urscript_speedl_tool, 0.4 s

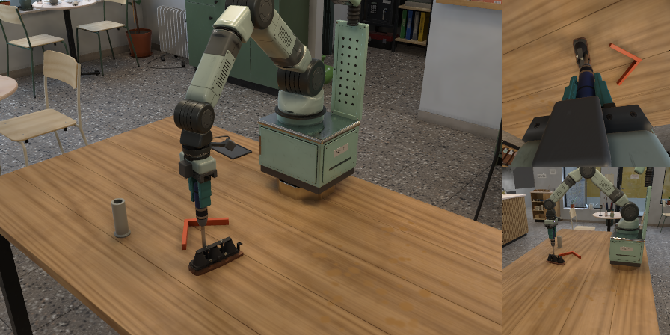R -138 685 1198, 1 100 0, -61 0 79, 31. Camera 883, -1 45 89, 100 1 0

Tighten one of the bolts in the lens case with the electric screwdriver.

speedl(in_tool([0.007, 0.004, 0.003, 0.00, 0.00, 0.00]), a=5)
rq_move(255)
